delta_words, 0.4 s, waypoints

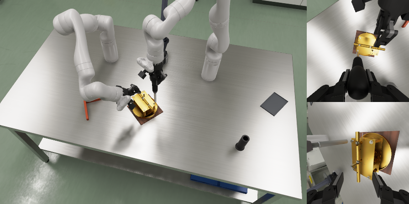R -113 1076 756, 50 75 44, -62 66 -41, 60. L -2 933 758, -1 100 0, -71 -1 70, 34. Camera 1235, -1 83 56, 100 1 0

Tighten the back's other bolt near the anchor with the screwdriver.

R right 0 L down 4 away 17 tipnear 5 tipleft 1 close 10
